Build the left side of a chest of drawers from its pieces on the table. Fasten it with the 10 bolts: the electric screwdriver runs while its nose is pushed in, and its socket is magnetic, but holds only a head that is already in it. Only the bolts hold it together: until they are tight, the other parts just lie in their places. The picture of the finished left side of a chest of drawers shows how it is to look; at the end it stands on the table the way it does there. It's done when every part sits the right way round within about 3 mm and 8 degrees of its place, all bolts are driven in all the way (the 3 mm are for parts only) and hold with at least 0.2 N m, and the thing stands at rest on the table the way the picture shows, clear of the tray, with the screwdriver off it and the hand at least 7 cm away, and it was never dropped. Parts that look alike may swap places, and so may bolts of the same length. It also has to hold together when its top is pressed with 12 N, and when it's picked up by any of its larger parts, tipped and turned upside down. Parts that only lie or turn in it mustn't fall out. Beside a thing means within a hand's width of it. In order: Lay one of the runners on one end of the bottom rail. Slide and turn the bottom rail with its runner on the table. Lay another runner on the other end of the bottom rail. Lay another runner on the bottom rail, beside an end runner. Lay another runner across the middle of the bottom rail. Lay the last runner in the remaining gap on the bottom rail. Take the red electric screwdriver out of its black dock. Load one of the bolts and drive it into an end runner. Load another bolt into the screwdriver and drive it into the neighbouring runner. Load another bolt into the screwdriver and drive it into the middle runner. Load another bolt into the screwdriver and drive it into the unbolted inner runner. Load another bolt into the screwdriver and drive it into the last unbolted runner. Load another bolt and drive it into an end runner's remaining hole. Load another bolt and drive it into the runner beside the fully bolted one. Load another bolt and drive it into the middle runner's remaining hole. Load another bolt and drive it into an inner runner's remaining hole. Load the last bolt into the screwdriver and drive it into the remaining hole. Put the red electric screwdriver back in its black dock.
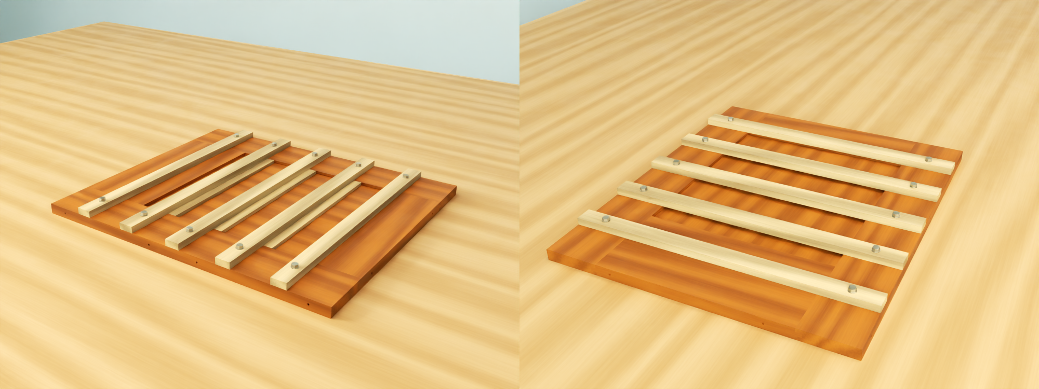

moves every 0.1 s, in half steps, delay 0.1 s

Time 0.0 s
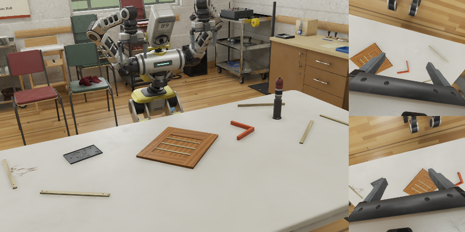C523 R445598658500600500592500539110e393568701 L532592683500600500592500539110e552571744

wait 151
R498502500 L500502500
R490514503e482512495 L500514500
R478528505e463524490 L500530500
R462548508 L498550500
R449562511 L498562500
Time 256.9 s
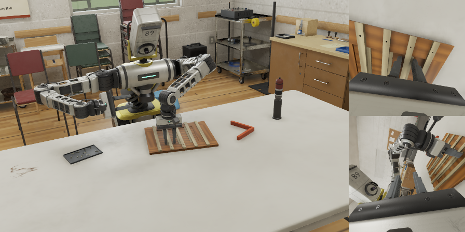C523 R446630602592500540520587454033e340625627 L486680592500600500401500483027e531604644

R500458500e500458500 L500458500e496456500
R500448500e500448502 L500450500e498448500
R500444500e500442502 L500444500e500442498
R500444500e500442502 L500444500e500442498
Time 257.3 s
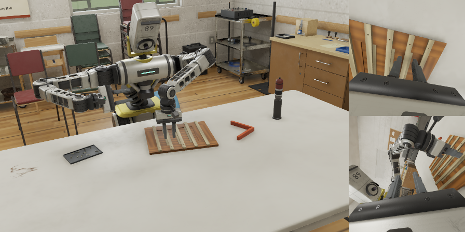C523 R446620602592500540520586454033e340615627 L486670592500600500401500483027e531593645

R500450500e500448500 L500450500e502448496
R500462500e500458500 L500460500e504458496
R500476500 L500476500
hold
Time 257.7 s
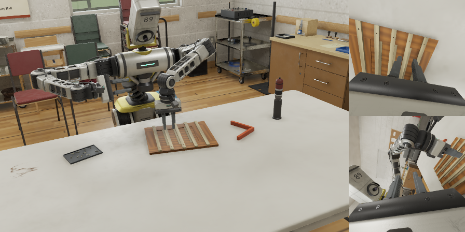C523 R446610602592500540520586454033e340606627 L486660592500600500401500483027e531584645

hold
hold
hold
hold
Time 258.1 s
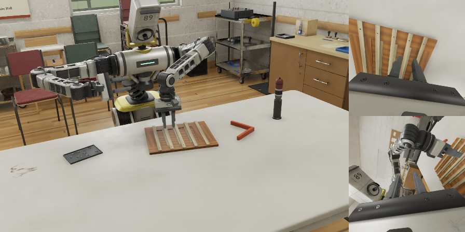C523 R445609602592500540520586454033e340606627 L486659592500600500401500483027e531584645

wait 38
R498502500500500502500 L502498502500500500532
R484518495497500512500 L519492509
R467536490489500525500 L541484520
R449556485484500539500 L566476530
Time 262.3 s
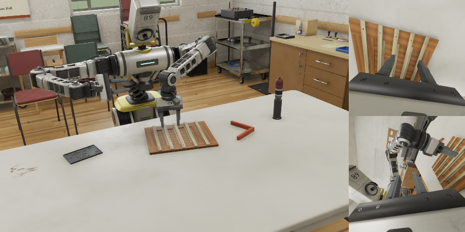C523 R442614601591510540512586451033e339606628 L490658594500600500401500483059e535582647

R435574482481502549478 L582472537
R426582476479502555500 L589468541
R422582475479500557500 L589468543
R420582475479500557500 L591468543
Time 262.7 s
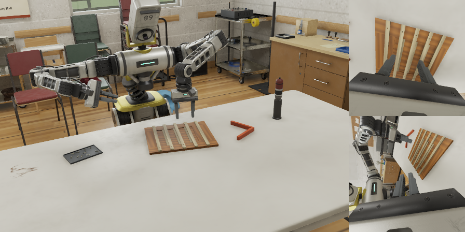C523 R426631596580550534479576439011e336607633 L509651603500600499401499483059e550578659

R418582475477502557500 L591468541
R416580473477502557500 L591468541500502498500e548486567
R416578473477502557500 L591468541
R416578473477502557500 L591468543
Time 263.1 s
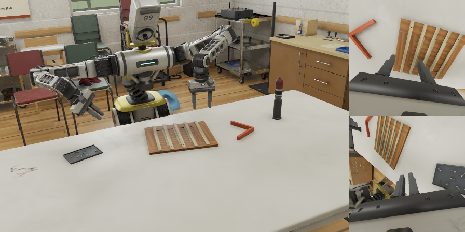C523 R406650589547586519447545428011e335607635 L531643613500600499401500484059e562576675

R416576473477502557500 L591468545
R416572473479502555500 L591468543
R420566475479500553500 L591470543
R439552480482500541500 L591470543e522506563
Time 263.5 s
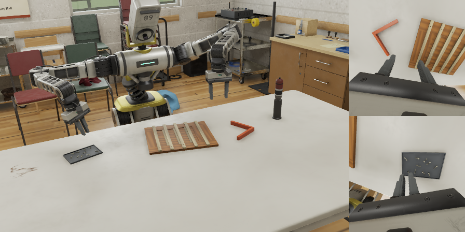C523 R390664584513599506435513425011e335607635 L549637621500600499401500484059e570578691

R461534488488500529500 L591468543
R480518495 L591466543
R494506498498500504500 L591468543
R500500500 L591468543
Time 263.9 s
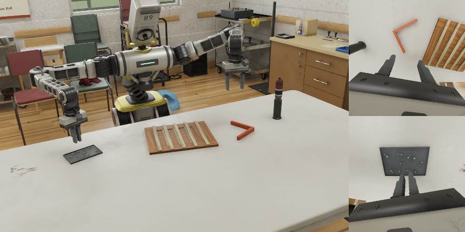C523 R384668582500600500434500425011e335608635 L571629632500600499401500484059e574581703

L589468541
L587470541502502500500e504504528
L587474541
L584480537500500498500
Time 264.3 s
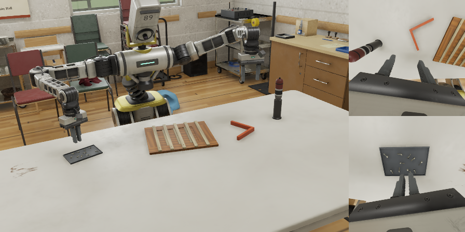C523 R384668582500600500434500425011e335607635 L588623640500600500401500485059e575583710

L580488535500500498500
L572492532
L566498530
L564502528
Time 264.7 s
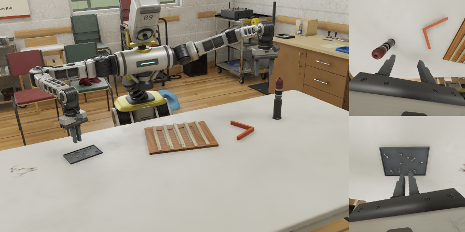C523 R384668582500600500434500424011e335607635 L604621648500600500401500485059e576584712

L562504526
L560502526
L558502527e497494490
L551504523
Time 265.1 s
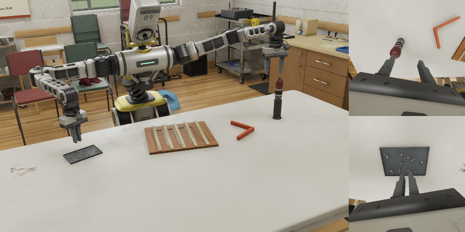C523 R384668582500600500434500424011e335607635 L618622654500600500401500485059e576584710

L541502518
L523502509
L508500502
hold
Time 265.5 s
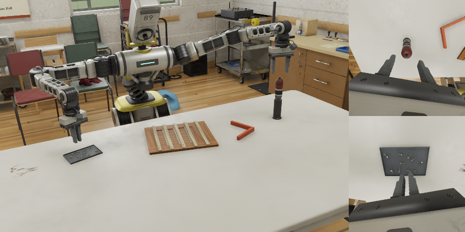C523 R384668582500600500434500424011e335607635 L623622656500600500401500485059e576584708

hold
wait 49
L500502500
R496500494500514500500 L500518496500502500500
R491500487500534500500 L502540492
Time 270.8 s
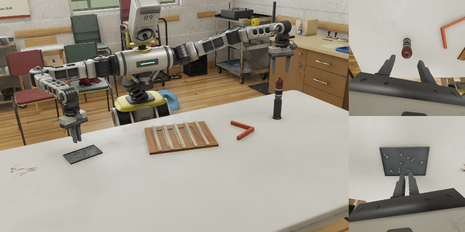C523 R384668582500600500431500427011e335607635 L623624656500600500401501486059e576585708

R487500479500556500500 L502562494
R480498473500574500500 L500578498
R478502471500582500500 L500576500
R480510471500582500500 L502562500
